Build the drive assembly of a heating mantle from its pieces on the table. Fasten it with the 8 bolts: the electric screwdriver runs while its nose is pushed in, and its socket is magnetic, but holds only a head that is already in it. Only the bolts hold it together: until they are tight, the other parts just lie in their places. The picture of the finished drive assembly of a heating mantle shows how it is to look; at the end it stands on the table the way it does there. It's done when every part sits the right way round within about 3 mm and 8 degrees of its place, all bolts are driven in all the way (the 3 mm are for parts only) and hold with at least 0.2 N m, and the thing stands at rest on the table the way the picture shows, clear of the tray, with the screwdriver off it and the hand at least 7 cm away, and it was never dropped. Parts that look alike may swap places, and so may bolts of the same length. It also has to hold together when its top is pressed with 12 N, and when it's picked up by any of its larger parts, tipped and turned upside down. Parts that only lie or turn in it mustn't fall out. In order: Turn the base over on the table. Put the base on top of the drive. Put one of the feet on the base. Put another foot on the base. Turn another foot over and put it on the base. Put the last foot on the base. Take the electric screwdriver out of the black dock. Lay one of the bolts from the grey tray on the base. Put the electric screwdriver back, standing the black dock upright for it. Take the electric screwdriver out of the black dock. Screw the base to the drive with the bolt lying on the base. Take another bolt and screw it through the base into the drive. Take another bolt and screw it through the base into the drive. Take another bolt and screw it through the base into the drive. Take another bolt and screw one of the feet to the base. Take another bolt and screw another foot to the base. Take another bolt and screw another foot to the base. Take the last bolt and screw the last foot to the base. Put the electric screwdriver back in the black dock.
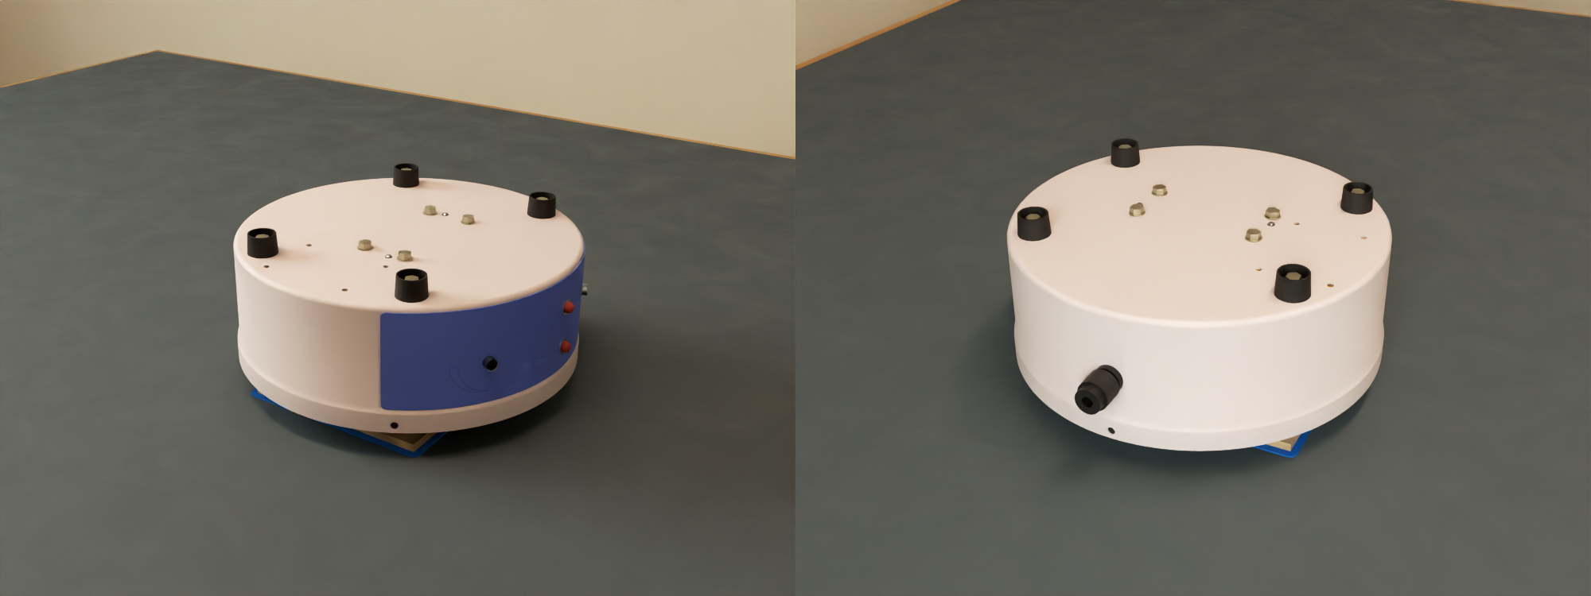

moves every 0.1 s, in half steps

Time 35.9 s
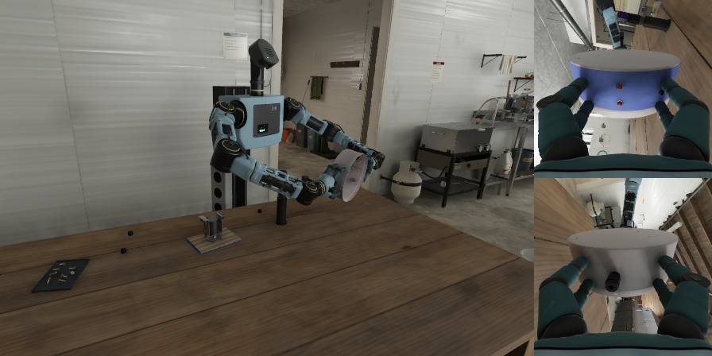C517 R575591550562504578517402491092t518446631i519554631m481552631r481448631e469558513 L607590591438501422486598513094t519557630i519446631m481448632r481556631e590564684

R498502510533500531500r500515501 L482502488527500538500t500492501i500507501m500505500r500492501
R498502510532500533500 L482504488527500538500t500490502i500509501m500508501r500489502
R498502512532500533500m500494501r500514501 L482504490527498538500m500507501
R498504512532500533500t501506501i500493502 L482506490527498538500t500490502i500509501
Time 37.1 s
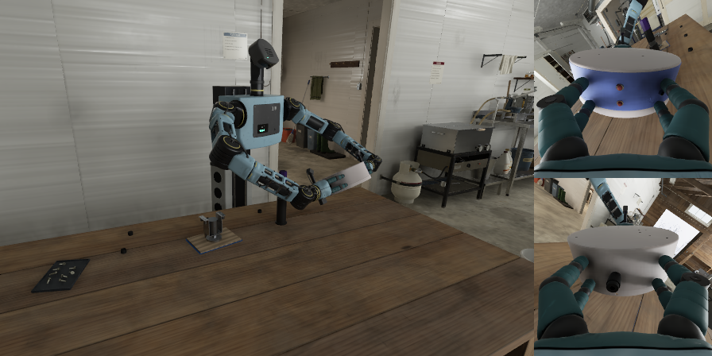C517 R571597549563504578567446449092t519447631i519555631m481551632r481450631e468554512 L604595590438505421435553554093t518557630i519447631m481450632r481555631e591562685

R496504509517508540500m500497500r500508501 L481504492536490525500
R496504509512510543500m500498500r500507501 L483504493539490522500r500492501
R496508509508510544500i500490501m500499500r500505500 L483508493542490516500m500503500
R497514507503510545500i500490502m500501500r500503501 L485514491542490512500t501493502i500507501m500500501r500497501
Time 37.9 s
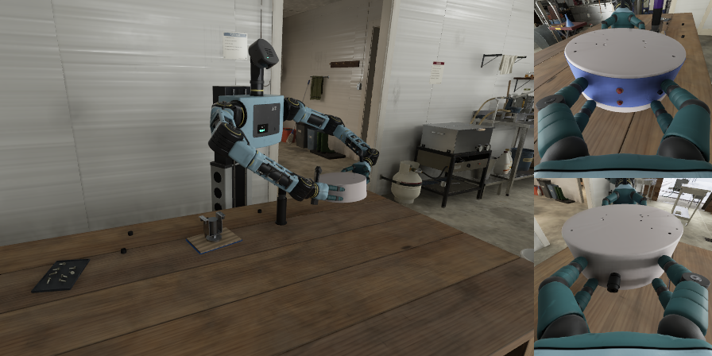C517 R567605548560532573579492439092t518446631i519553631m481552632r481453632e469543509 L602603590442534426423508563094t518557630i519447631m481451632r481551632e593554689

R500538510486504528500r500494499 L485538491530496494500m500498500r500501500
R502542511488502522500t502508501 L488542489524496492500t501491502i500508501m500504500r500496500
R502542511491502517500 L488544489520496494500t501489502i500510502m500507501r500493501
R502544509493502513500t501505501i500492501m500497500r500503500 L488544489513496496500
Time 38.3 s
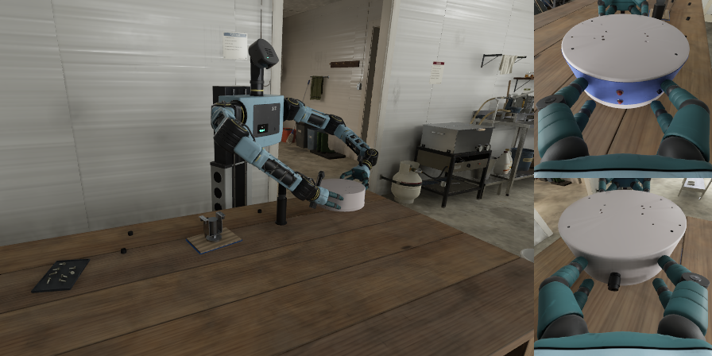C517 R566613548555546570579499439092t518446631i519554631m481553632r481448631e474540509 L601611590444548432423501564094t517557630i519446631m481452632r481549632e594554687

R504544511t501507501i500488501m500491501r500510501 L488544489509496498500i500510501
R504544511m500490501 L488544489t502491502i500508501m500499500r500500499
R504540511498502502500t501506501i500491501m500494500r500505500 L490540490t502493502i500506501m500497500r500503500
R504534511t501505501i500493501m500500499r500499500 L489534492t502494501i500505501m500495499r500505499
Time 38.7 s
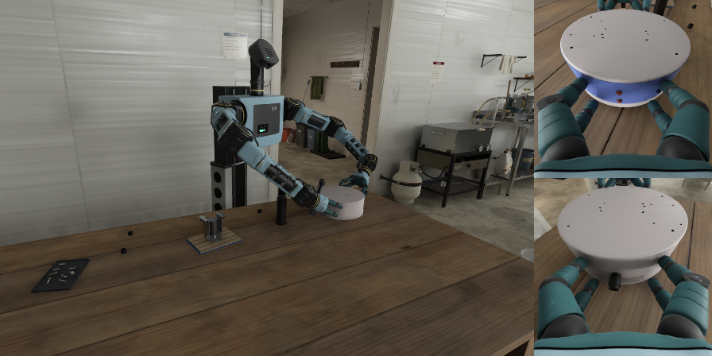C517 R565620547553548570579501439091t518446631i519554631m481545632r481455632e477544511 L601618590445550433423499563094t517557630i519446631m481455633r481546633e593557684

R504524511t501504501i500495501m500504500r500496500 L491524492i500504500m500495499r500505499
R504516511t501503501i500496501m500505500r500495500 L491514492t502495501m500496499r500504499
R502506509m500504500 L491506494i500503501
R499504506i500496501m500503500r500497500 L493502495i500503501m500498500r500502500
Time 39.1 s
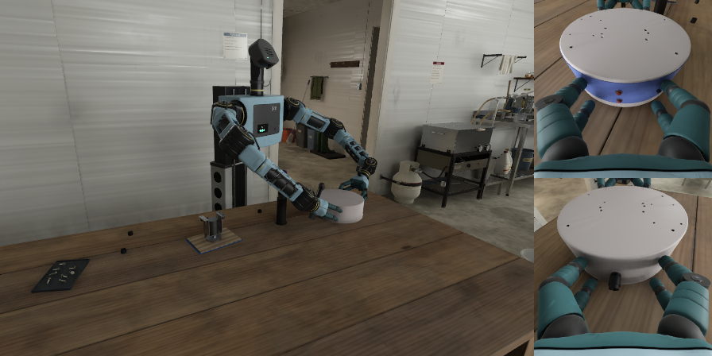C517 R565625548553549569579501439093t518446631i519554631m481548632r481452632e478546511 L601623590445550433423499563095t517557630i519445630m481450632r481551632e593559682

Rt501502500m500503499r500497499 Li500503501m500498500r500502500
R499502504i500497500 L495500495t501496502i500503501m500498500r500502500
hold
Ri500497501 Lt501495501i500504501m500501500r500499500
Rr500499500 Lt501492502i500510502m500506501r500494501
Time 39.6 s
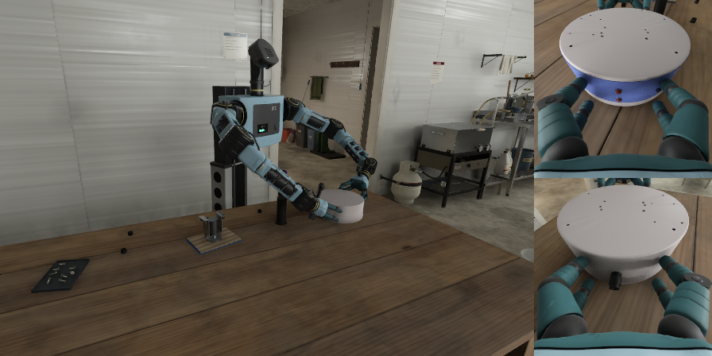C517 R565625548553549569579501438093t519446630i519555630m481551631r481449631e478547512 L602623591445550433422499563094t518556630i519445631m481448632r481553632e593559682

Lt501491502i500511502m500508501r500492501
hold
Rm500501500 Lt501491501i500510501
Lt501490501i500511501m500503500r500497500
Lt501491501i500510501m500501500r500499500
Lt501493501i500507500m500498499r500501499
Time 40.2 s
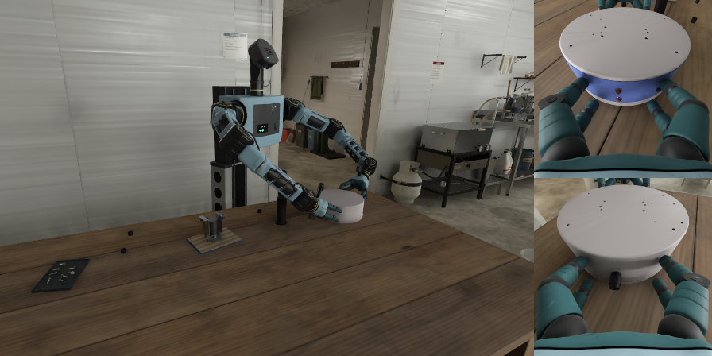C517 R565625548554549569579501438093t519446630i519555631m481552631r481448631e478547511 L602623591445550433422499563092t518555630i519447631m481456633r481545633e593559682

Lt501494501i500505500m500496499r500503499
Lt500495501i500504500m500495499r500504499
Li500503501m500496500r500504500
Lm500496500
Lt501496502i500503501r500503500
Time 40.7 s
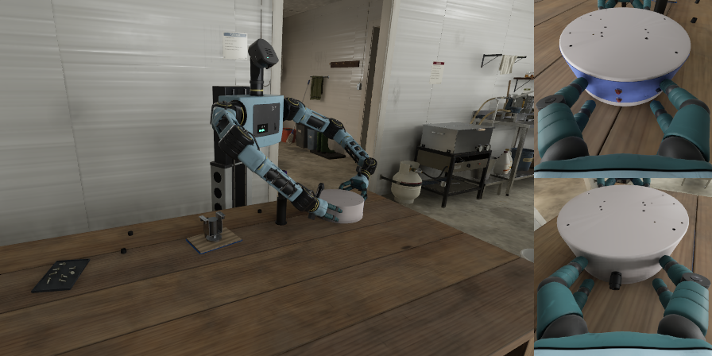C517 R565625548554549569579501438093t519446630i519555631m481552631r481448631e478547511 L602623591445550433422499563094t518556630i519446631m481450632r481550632e593559682

Lt501494501i500504500m500499499
hold
Lt501495501i500504501r500499500
Li500503501
Lr500500499
Lt501494501i500504500
hold
Lr500501500
Lt500496501i500502501m500498500r500501500
hold
Li500502501r500501500
Lt501494501i500504500m500501500
Lm500501500
hold
Lt501497501i500502501m500499500
hold
hold
Lt501494501i500504500m500501500
hold
hold
Lt500496501i500501501m500499500
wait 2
Lt501494502i500504501m500501500
hold
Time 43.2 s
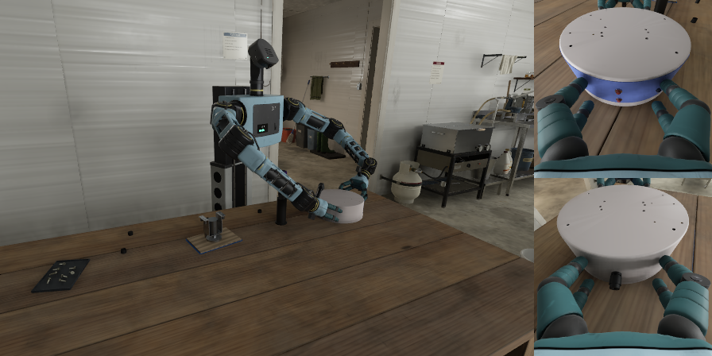C517 R565625548554549569579501438093t519446630i519555631m481552631r481448631e478547511 L601623591445550433422499563093t518556630i519446631m481449631r481552631e593559682

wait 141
R500502502 L495500495
R496502497 L498500500
R493500495t500499501i500499501m500503500r500497500 L500500502t501497502i500501501m500497501r500503501
R492498490t500493501i500505501m500508500r500492500 L503498505t500504502i500494501m500491501r500509501
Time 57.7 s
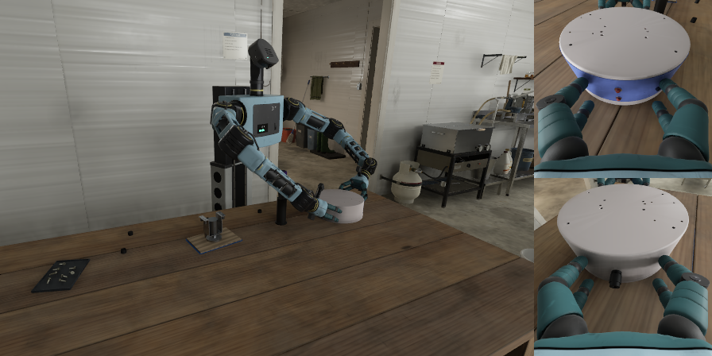C517 R565625547554549569579501438092t519446631i519554631m481552631r481448631e477547511 L602623591445550433422499563092t518555631i519447631m481449631r481552631e593559683

R490496490t500491501i500511500m500513500r500487500 L505496507t500510501i500488500m500486500r500513500
R490492490t500490500i500511500m500511500r500489500 L506492509t500510499m500488499r500511499
R490486490 L506486511i500493499m500492499
R490478490m500503500 L508478512
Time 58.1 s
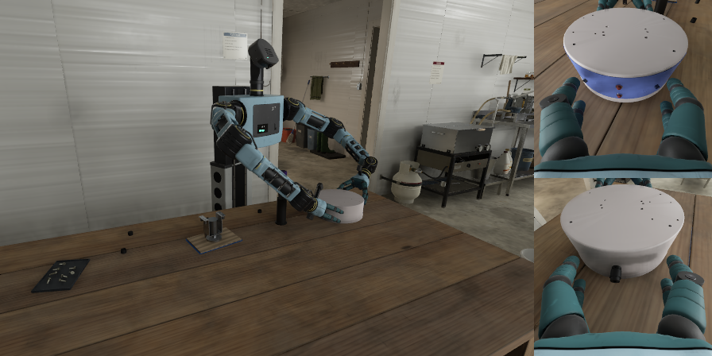C517 R563624545554549569578501438112t519435631i519565631m481565631r481435631e476545511 L603622592446551433422499562111t518566631i519435631m481435631r481565631e593558684

R490472488 L509470514
R489468486 L509466516t500499500i500500501m500501500r500499500
R490468490498494498500 L509470514497506493500i500501500
R491472496495486495500 L510478510491512482500t500496500i500503500m500504500r500497500
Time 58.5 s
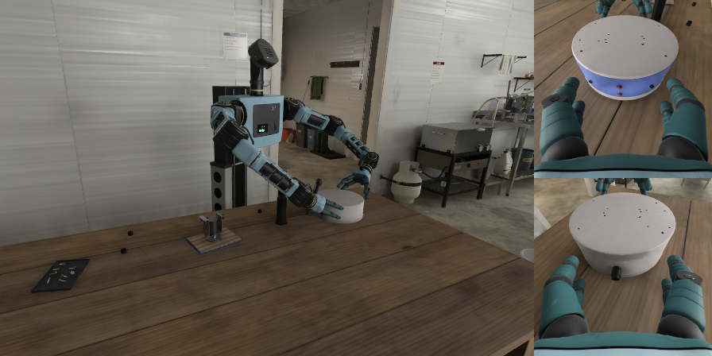C517 R562619543553549569579500438112t519434631i519566631m481566631r481434631e473542509 L605617595446551433422500563111t519565631i519435631m481435631r481565631e593555687

R491470504489472492500 L513482509484526466500t500495502i500507502m500507502r500494502
R490466508484462489500 L518482512479536453500t500489503i500516504m500516504r500484504
R490456510483452484500 L522478514474546444500t500481503i500528504m500528504r500472504
R488450512483446482500 L524476515471552439500t500477503i500535502m500534502r500465502
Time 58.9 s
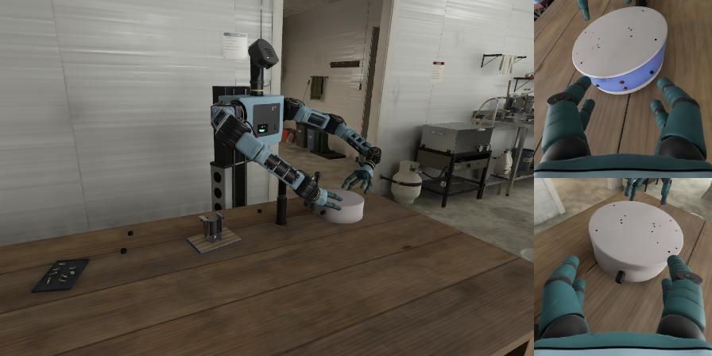C517 R560612544540552575591488460112t519434631i519566631m481566631r481434631e475537509 L608614597448558438443531576079t519550634i519455635m481455635r481545635e594553687

R487448514485444481500 L526476513469556437500t500481501i500530499m500530499r500470499
R487448516486442479500 L526476513471558439500t500484498i500524495m500524495r500476495
R489452516488440477500 L526476515473560442500t500506496i500488496m500488496r500512496
R492456519492440476500t500502500i500498500m500498500r500501500 L525474517473562442500t500501497i500487497m500487497r500513497
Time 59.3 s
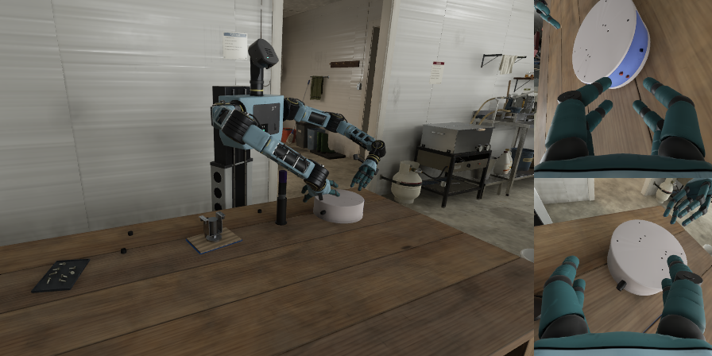C517 R558603546519555581596474496112t519434631i519566631m481566631r481434631e480533511 L613610600450567445490559580049t519538632i519472633m481472632r481528632e595551687

R493462523490442476500t500504501i500494502m500494502r500505502 L525472517472564444500t500514498i500475498m500475498r500526498
R493468527489444473500t500508503i500486504m500486504r500513504 L523472517474566446500t500499499i500494499m500494499r500506499
R492474533481446472500t500516504i500475505m500475505r500525505 L524474515473568448500t500508500i500489500m500490500r500510500
R491478535477450473500t500521503i500467503m500467503r500533503 L522478512475570448500t500501500i500497500m500497500r500503500
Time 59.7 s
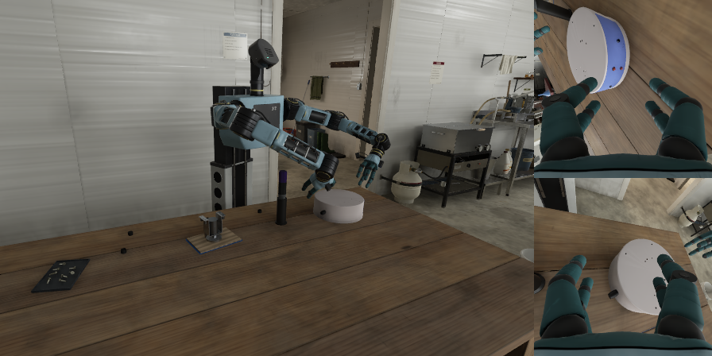C517 R558598551500561579586460530087t519446635i519549636m481549636r481451636e486531513 L618606604453575453541566563070t519544631i519457632m481457631r481543631e596548686

R493482537473450472500t500519502i500470501m500470501r500531501 L523480509477572451500
R494486540473450472500t500515499i500475497m500475497r500525497 L521484506477572453500t500498500i500501500m500501500r500499500
R494492544474448475500t500510498i500485496m500485496r500515496 L520490502478574455500t500497500i500506500m500507500r500494500
R493496546474448477500t500501496i500510495m500510495r500489495 L517494497478576457500t500491499i500514499m500515499r500485499
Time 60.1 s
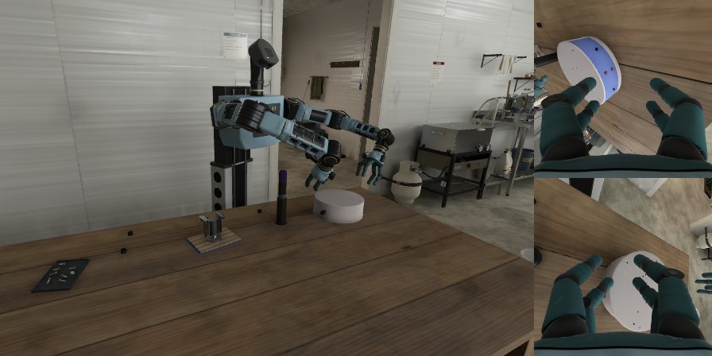C517 R557596558489574567565455561040t519465634i519521634m481521634r481479634e490525515 L623604605457582462580554526068t519542631i519458632m481459631r481542631e597547683

R493500546476446479500t500488497i500526497m500526497r500474497 L515496495479578459500t500500499i500500499m500500499r500500499
R494500544478444479500t500499499i500511499m500511499r500489499 L511496494481578462500t500502500i500496500m500496500r500504500
R494502544479442482500t500501499i500505499m500505499r500495499 L509498496483578464500i500493500
R494502544481442482500t500499499i500504499m500504499r500496499 L505500495483580464500
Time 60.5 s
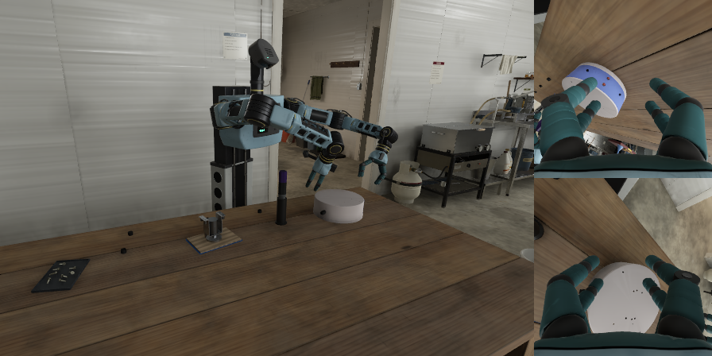C517 R557596566478584549533459585059t519462632i519537632m481537632r481463632e497521520 L626604604460587472591534478068t519543631i519458631m481458631r481542631e598546677

R494506550478452477500e534470533 L505500493484582466500m500498500
R495510558474464468500i500505499 L506502491484584468500
R493516566469476459500 L504502491485584473500
R492522570466484453500 L502504490487584475500
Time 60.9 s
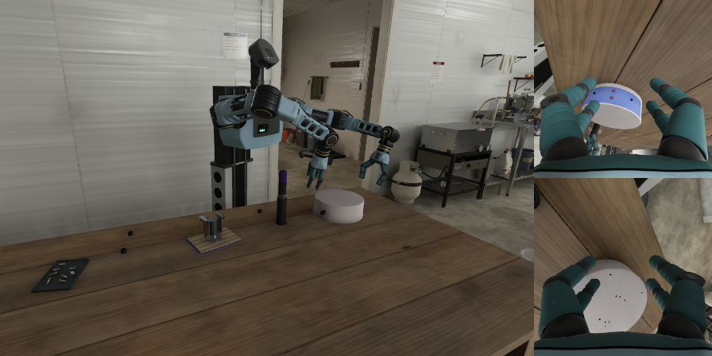C517 R557598577486595530506471595069t519457631i519543631m481542631r481457631e501514526 L627605603465592482572514432069t519543631i519457631m481457631r481543631e598546673

R494524574465488448500 L504504489488586477500
R496526575465488448500 L506504489490586478500
R497524569468488455500 L504504491491578482500
R497522556473490462500 L502504492493568484500
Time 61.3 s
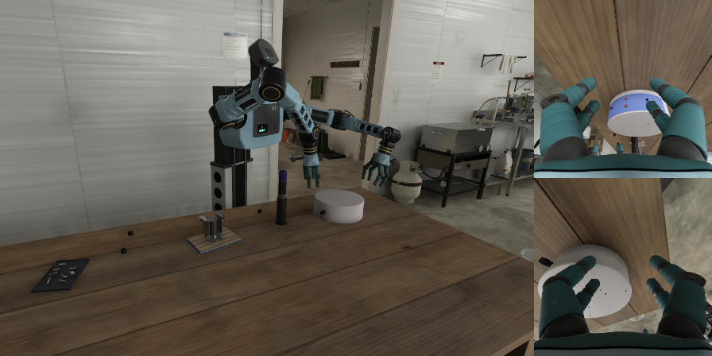C517 R557603589514599509493492599070t519457631i519543631m481543631r481457631e507500540 L629606601471595493530503405069t519543631i519457631m481457631r481543631e599545667

R496518542479494473500 L501502494496550489500
R497514528485496481500e518476573 L499500494497532493500
R497508514 L499500496498516498500
hold
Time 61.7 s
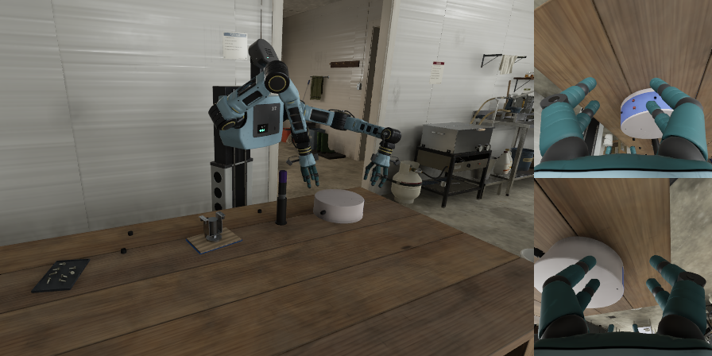C517 R557605594524597501490501600070t519457631i519543631m481543631r481457631e511493555 L630607600473596497511500401069t519543631i519457631m481457631r481543631e599545664

R498500502498500498500
hold
R498498502
hold
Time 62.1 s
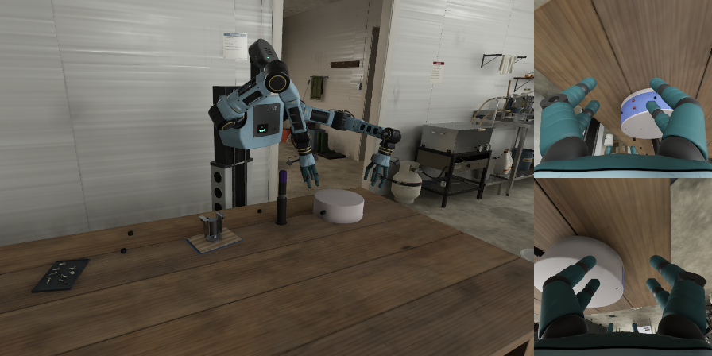C517 R557605594525597500490502600070t519457631i519543631m481543631r481457631e511493556 L630607600473596497511500401069t519543631i519457631m481457631r481543631e599545664

hold
B500503493
B499508479
B499514463
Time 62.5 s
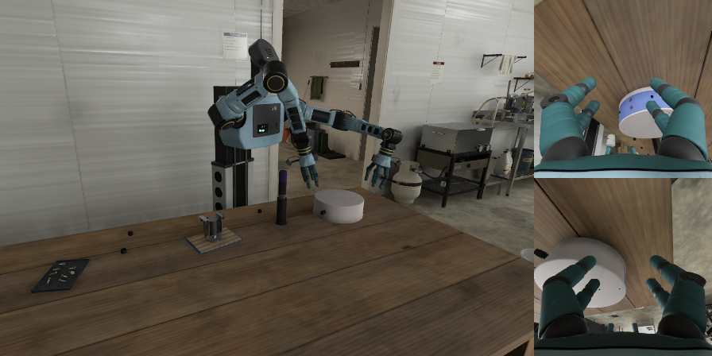C517 R556605592525597499494502600070t519457631i519543631m481543631r481457631e510493556 L629607596473596498507500400069t519543631i519457631m481457631r481543631e600545662

B499519449
B499523438
B498525430
B498526427
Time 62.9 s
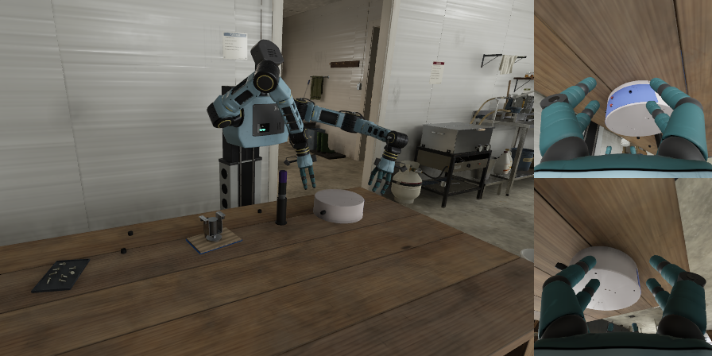C517 R554605587524597495513502599070t519457631i519543631m481543631r481457631e501493560 L626607577473596503488500401069t519543631i519457631m481457631r481543631e609545648

L496496501500500498500 B499526429
B499525434
B499521443
B499516455
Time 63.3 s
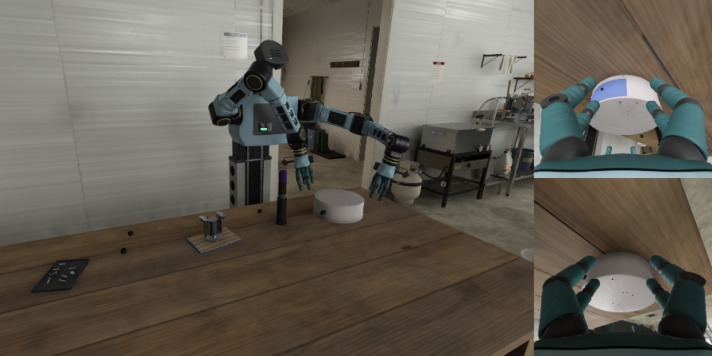C517 R550605582523597490531502595070t519457631i519543631m481543631r481457631e493493565 L619607559474596508470500405069t519543631i519457631m481457631r481543631e616545632

B499511470
B499505486
hold
L498498502
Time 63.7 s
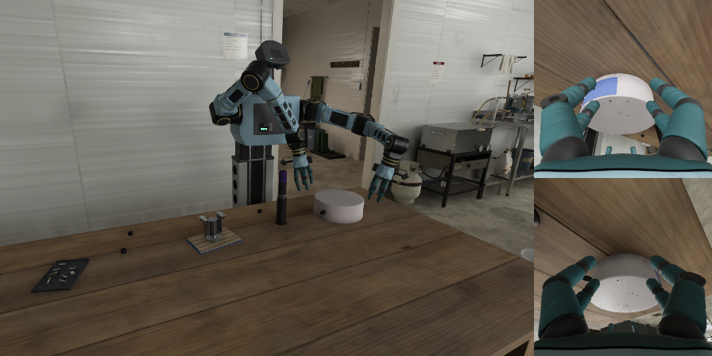C517 R549605581522597489535502594070t519457631i519543631m481543631r481457631e491493567 L617607556475596509467500406069t519543631i519457631m481457631r481543631e617545627

hold
hold
hold
hold
hold
